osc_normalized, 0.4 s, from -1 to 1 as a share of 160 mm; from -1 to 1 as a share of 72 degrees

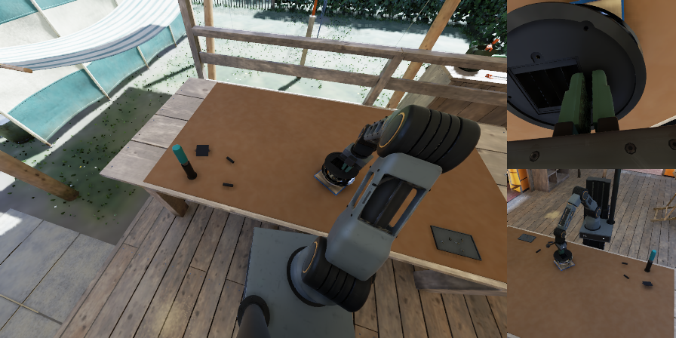R 493 -178 115, 0 0 -100, -70 -72 0, 7. Base. Head 8 56. Camera 10 176 736, 55 8 -83, 14 -99 0

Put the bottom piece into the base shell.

[-0.066, 0.004, -0.158, 0.000, 0.000, 0.000, 0.99, 0.000, 0.000, 0.000, 0.000, 0.000]
